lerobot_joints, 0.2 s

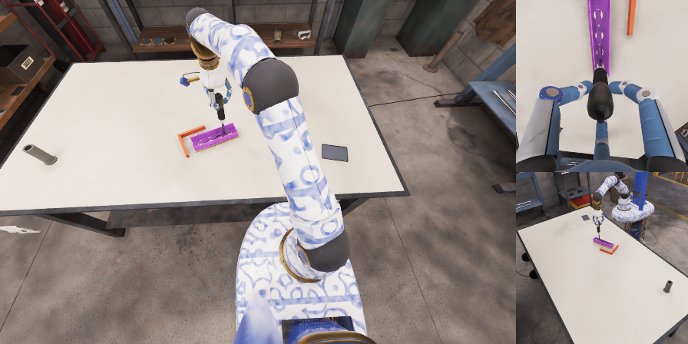R joints -26 42 3 59 -3 77 38, 583 269 205, 5 1 -100, 99 -16 5, 29, tips 0 -24 146, 17 10 146, -21 12 146. Torso joints 454. Base. Camera 5 148 700, 48 -2 -88, -5 -100 0
{"j1.pos": -26.0, "j2.pos": 42.1, "j3.pos": 3.0, "j4.pos": 58.7, "j5.pos": -2.9, "j6.pos": 77.0, "j7.pos": 38.0, "grip.pos": 20, "thumb_x.pos": 0.0, "thumb_y.pos": -23.7, "thumb_z.pos": 145.8, "index_x.pos": 17.4, "index_y.pos": 9.9, "index_z.pos": 145.7, "middle_x.pos": -20.8, "middle_y.pos": 11.7, "middle_z.pos": 145.7, "t1.pos": 454.4, "forward.pos": 0.0, "left.pos": 0.0, "turn_left.pos": 0.0}

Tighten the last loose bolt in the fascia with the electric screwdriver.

{"j1.pos": -27.3, "j2.pos": 43.0, "j3.pos": 1.7, "j4.pos": 56.8, "j5.pos": -3.0, "j6.pos": 78.5, "j7.pos": 42.9, "grip.pos": 10, "thumb_x.pos": -1.0, "thumb_y.pos": 0.3, "thumb_z.pos": 133.8, "index_x.pos": -1.4, "index_y.pos": -0.4, "index_z.pos": 134.9, "middle_x.pos": 8.8, "middle_y.pos": -11.1, "middle_z.pos": 123.8, "t1.pos": 454.5, "forward.pos": 0.0, "left.pos": 0.0, "turn_left.pos": 0.0}
